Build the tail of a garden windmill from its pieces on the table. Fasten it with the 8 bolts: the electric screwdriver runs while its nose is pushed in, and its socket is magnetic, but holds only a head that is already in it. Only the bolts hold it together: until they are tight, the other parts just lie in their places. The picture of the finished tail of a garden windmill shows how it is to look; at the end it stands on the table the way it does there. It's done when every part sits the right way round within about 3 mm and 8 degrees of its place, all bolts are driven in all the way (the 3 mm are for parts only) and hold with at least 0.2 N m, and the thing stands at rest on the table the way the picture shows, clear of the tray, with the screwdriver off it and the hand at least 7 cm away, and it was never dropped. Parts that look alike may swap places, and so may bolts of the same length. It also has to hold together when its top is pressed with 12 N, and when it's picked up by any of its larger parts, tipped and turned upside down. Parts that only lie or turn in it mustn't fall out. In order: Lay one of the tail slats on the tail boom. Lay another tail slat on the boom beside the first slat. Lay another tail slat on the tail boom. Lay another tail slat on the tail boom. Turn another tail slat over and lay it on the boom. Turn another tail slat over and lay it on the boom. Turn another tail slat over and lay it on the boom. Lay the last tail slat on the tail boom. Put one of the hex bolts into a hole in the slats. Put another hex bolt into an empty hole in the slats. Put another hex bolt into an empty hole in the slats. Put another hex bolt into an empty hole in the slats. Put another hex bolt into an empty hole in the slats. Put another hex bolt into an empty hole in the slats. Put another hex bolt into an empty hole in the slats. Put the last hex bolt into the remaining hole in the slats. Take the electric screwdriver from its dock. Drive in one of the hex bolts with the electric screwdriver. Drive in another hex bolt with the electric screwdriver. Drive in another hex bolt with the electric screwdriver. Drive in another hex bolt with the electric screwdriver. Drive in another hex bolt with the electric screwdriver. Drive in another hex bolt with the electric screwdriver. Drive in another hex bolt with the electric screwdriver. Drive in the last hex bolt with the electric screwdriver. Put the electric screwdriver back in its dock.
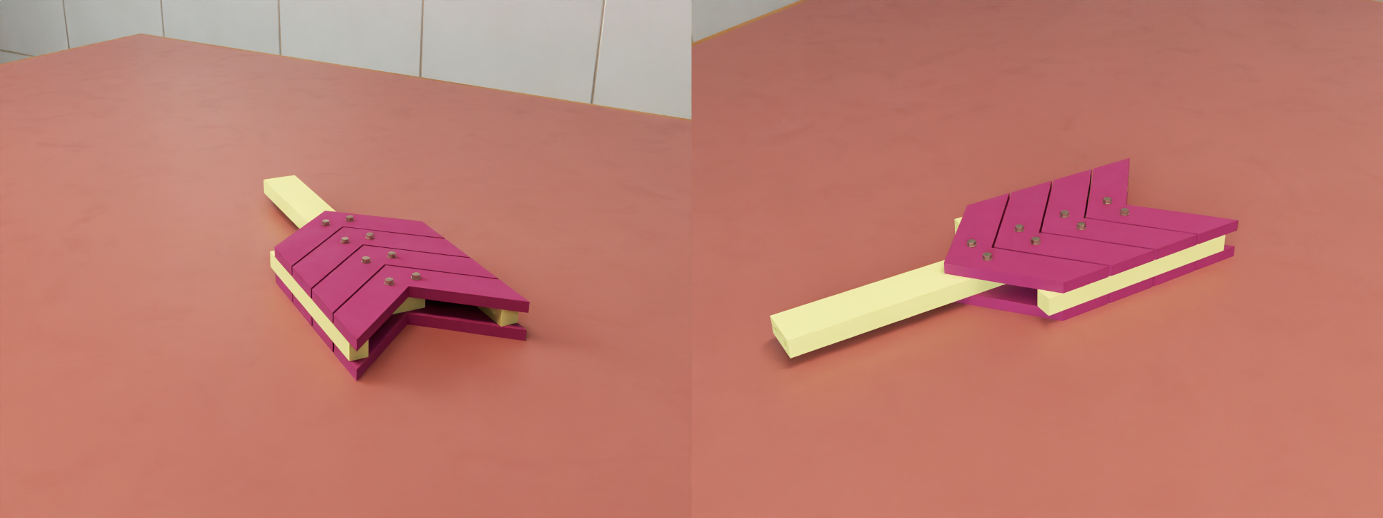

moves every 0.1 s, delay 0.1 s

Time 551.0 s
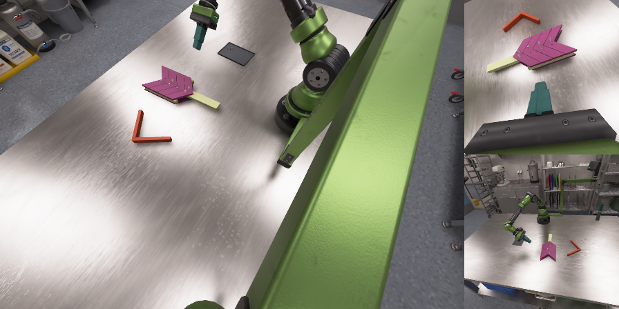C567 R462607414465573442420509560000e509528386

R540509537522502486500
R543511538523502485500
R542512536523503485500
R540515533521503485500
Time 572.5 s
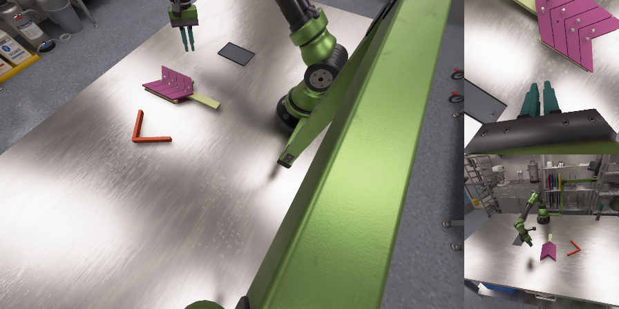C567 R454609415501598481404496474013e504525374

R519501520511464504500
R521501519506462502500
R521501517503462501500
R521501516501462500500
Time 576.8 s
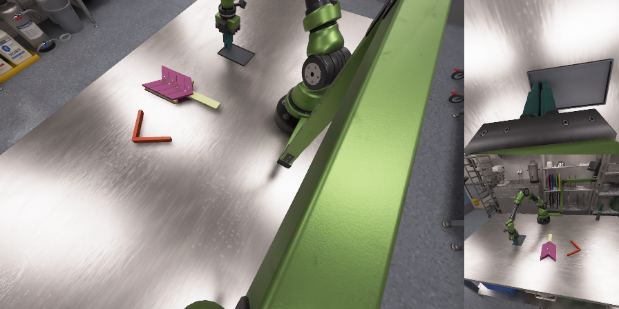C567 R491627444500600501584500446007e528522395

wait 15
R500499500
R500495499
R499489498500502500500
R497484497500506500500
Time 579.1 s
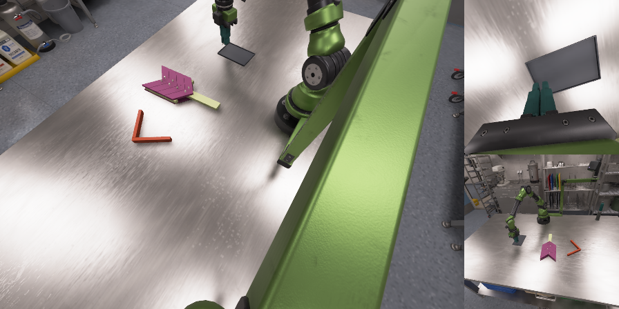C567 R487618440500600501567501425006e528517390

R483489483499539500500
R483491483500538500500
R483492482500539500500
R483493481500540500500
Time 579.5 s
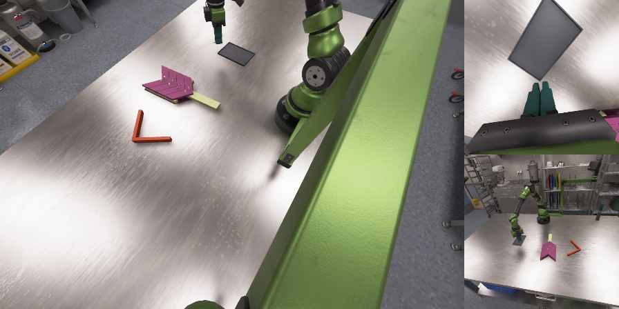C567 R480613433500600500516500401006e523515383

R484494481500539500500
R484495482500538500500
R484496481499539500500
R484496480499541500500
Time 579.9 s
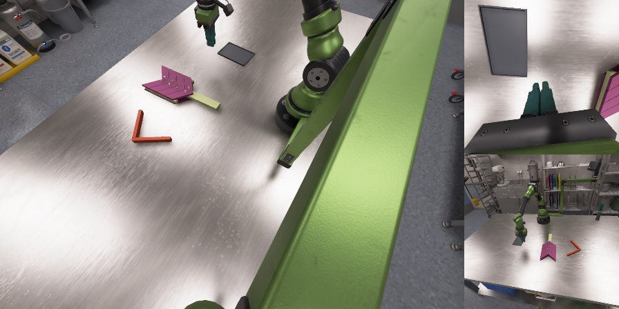C567 R473611425500600500460501409006e519514376

R484497480500541500500
R484498480499541500500
R485498480497539499500
R487498480494536497500
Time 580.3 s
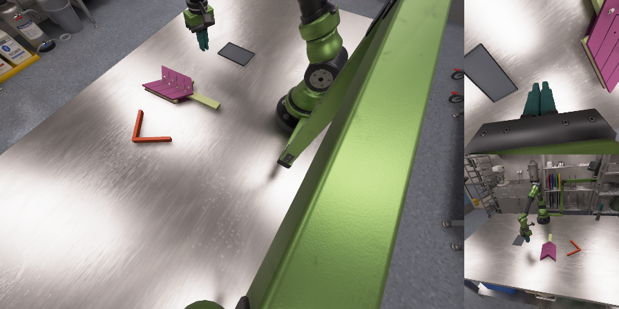C567 R466610416500600499415500448006e514513369

R488499478489534496500
R488499477484533496500
R488498477479532497500
R488498478476531498500
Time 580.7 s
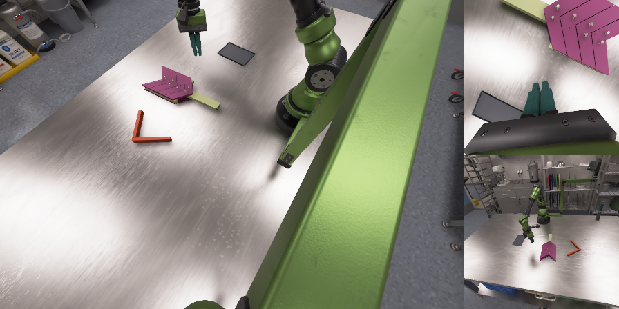C567 R461609406502598480400501496006e509517368

R487498479475529501500
R486498480476527504500
R485498478474524507500
R484498475472521510500
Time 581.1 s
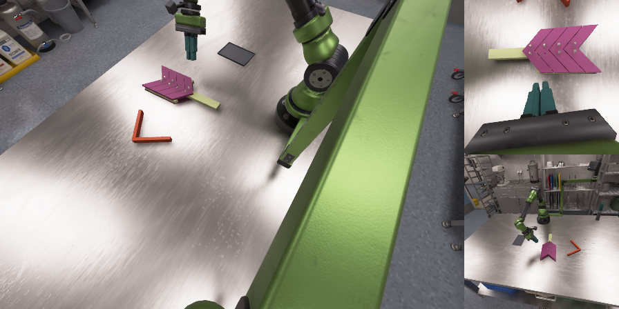C567 R455608397484584449407505536006e508521374

R484499474470515512500
R483499473469508514500
R484500472468504516500
R486501474470501516500
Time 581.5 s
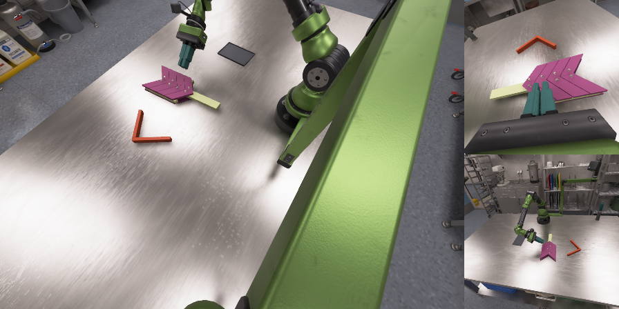C567 R448607385460549423414509550006e509526384

R490505480476500513500
R493509486483500509500
R497511493491501505500
R499511497497500502500
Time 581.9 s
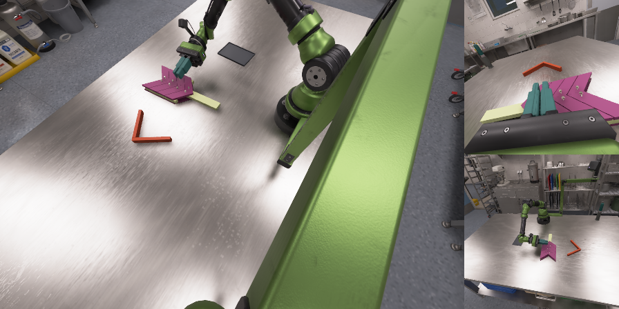C567 R444610378454515412413510548006e508540395

R500509499
R500506500500500500500
hold
hold
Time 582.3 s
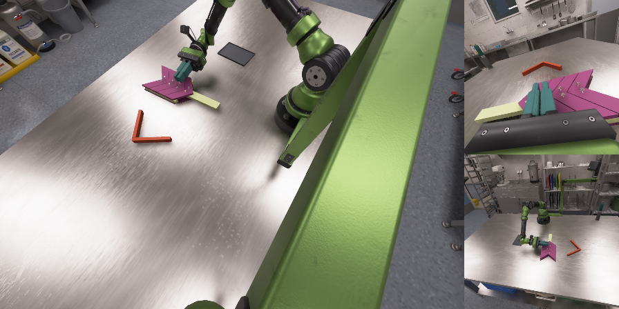C567 R444613377454514412413510548006e507544397

hold
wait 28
R500502500499500500500
R500503500
R500503500499500500500
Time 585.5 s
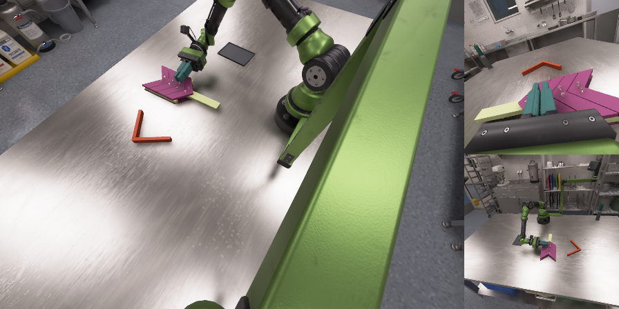C567 R444613377454513412413510548006e507544397

R500502500
R500502500
R500502500
hold
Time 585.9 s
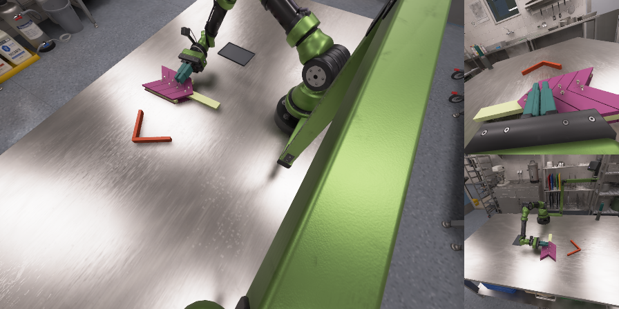C567 R444615377454513412413511548006e507545397

hold
hold
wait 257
R500502500
R500503500500500500507
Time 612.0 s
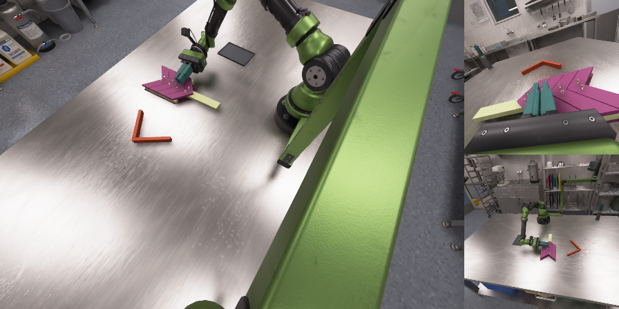C567 R444615377454513412413511548006e507546397

hold
R500501500
hold
hold
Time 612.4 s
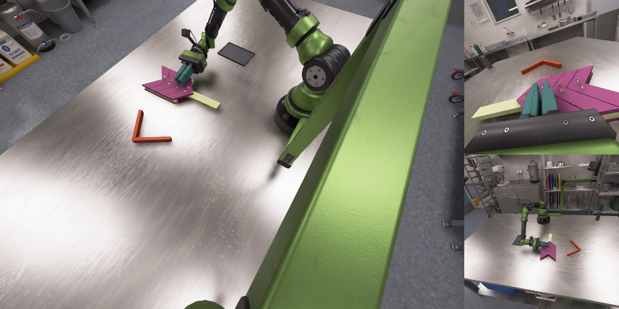C567 R444616377454513412413511548013e506546397

hold
hold
R500498500
R500495499500499500500
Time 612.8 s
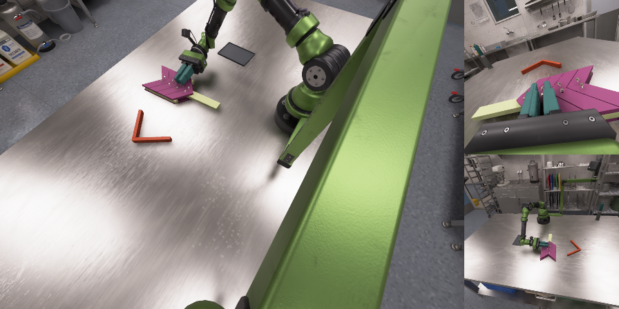C567 R444616377454513412413511548013e506546398

R500488497501498500500
R500482494502496499540
R499477487504491498540
R499475478507485497540
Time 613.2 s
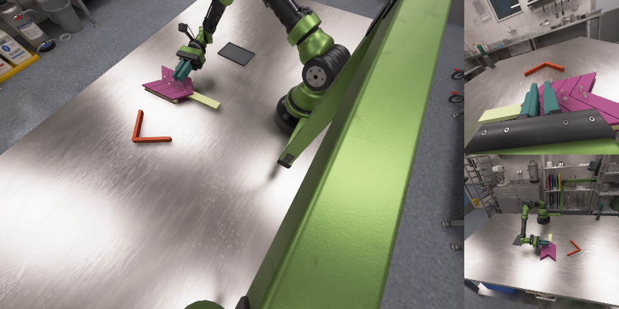C567 R444610376458515411411511544013e507543396

R499473467512478496540
R499473460515473496500
R499474455517469498500
R500476453518468499500
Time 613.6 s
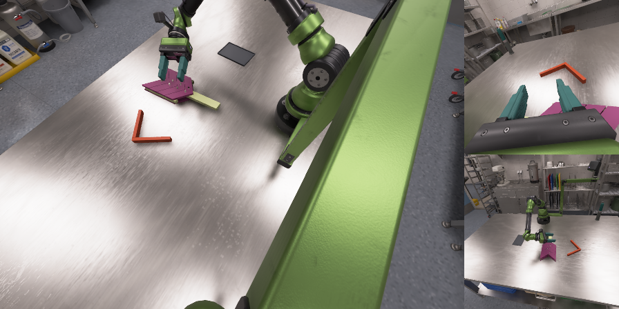C567 R444599361491534406401510513058e504534385

R501478453518468501500
R501480455518468503500
R502482458517468505500
R503485460516469507500
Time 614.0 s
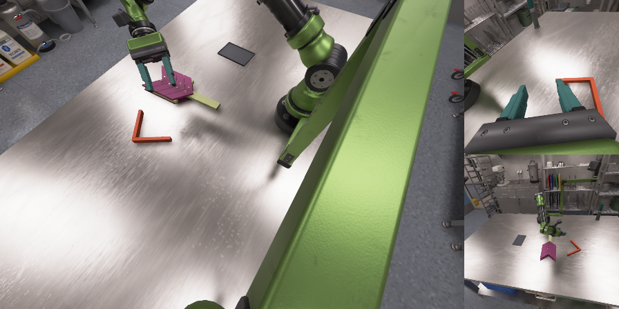C567 R444590342531558425405510469058e498529370

R503486459515469509500
R502486456514468511500
R502487454513468513500
R503489454512468514500
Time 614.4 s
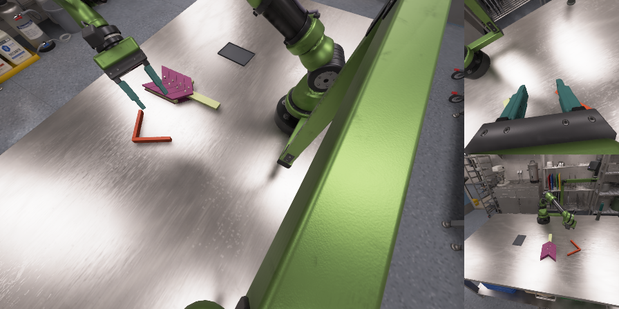C567 R445583324548577459428509431058e494528354

R504489454510468515500
R504490454508468517500
R505491453506468518500
R505491452504468518500
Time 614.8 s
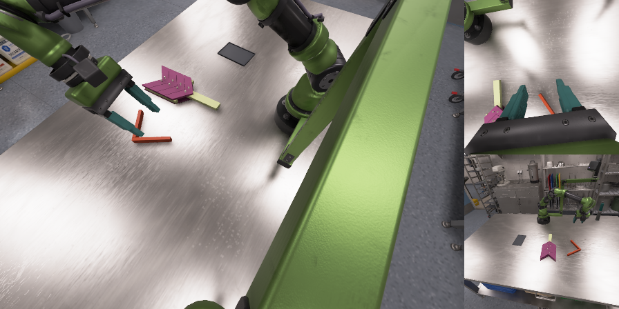C567 R447579304539592493466507406058e496525337

R505491452502469517500
R506492452500470517500
R508493451497470517500
R509493448495469518500
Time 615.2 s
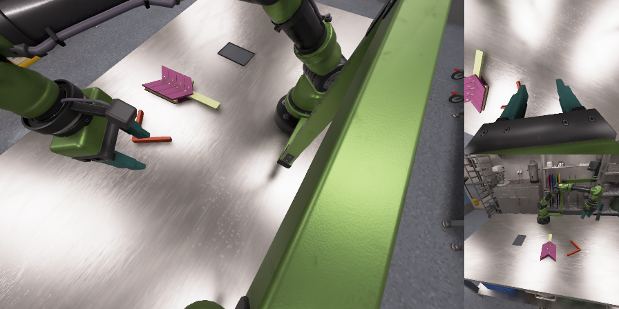C567 R449575283514599508510506401058e503521325

R511492446493468518500
R514493445491468517500
R516495445489468515500
R518496445487468514500
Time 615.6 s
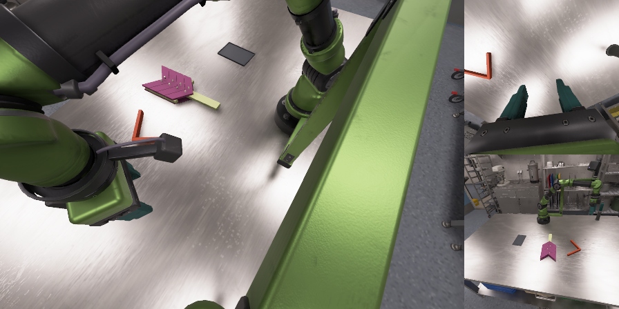C567 R455573260487599497553504415058e511515321

R521498446486468512500
R523499447485468510500e499498508
R524501449484469508500
R526504451483470506500
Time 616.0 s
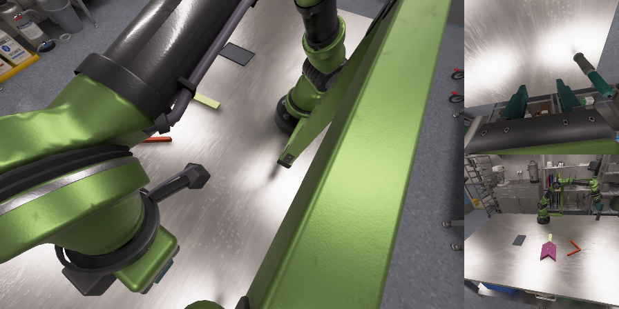C567 R464572237479593468586502449058e514513322

R529506451482470505500
R531508451482470503500
R531510453483472501500
R527512458485475500500
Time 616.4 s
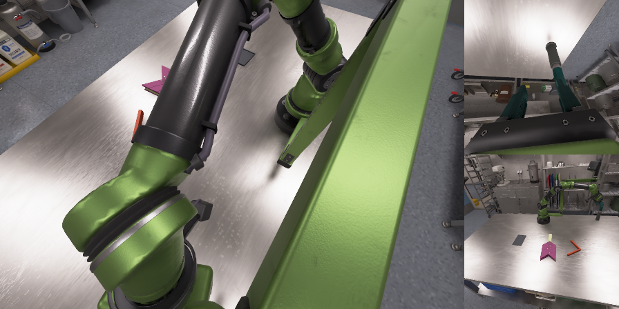C567 R477574216494580440600501491058e508517323

R519516464489483499500
R512520470494490499500
R507522475497495499500
R504522479
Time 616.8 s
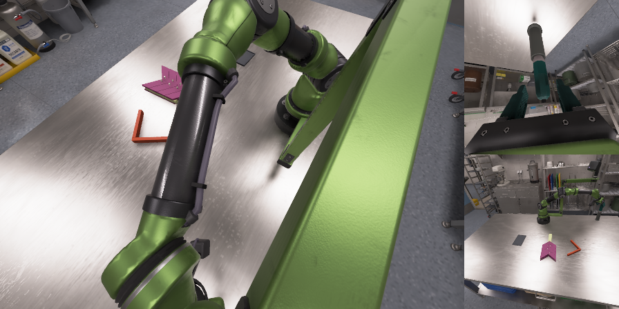C567 R485581201509571431599501514058e499530317

R502520482
R501516484
R500511490
R500506495
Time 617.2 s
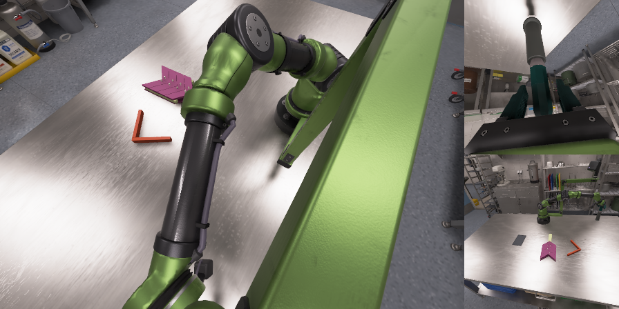C567 R486589193510571430599500515058e498537309

R500502498
hold
hold
hold
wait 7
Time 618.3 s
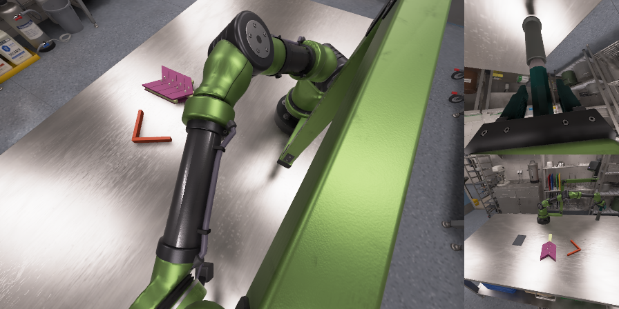C567 R486590192510571430599500514058e499538307

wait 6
R500501499
R500503498
R501505496
R501507494
R500506495
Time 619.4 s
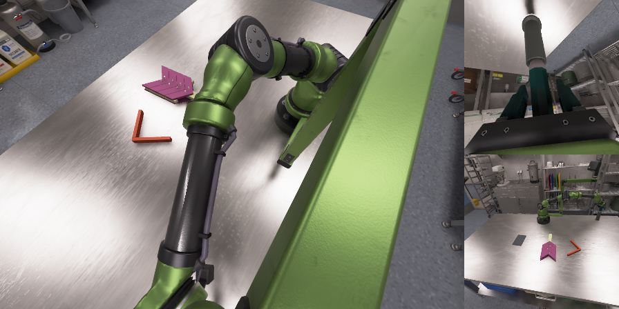C567 R486591191510571430599500515058e499539306

hold
hold
R500500500500500500460
R500500500500500500460
R500500500500500500460
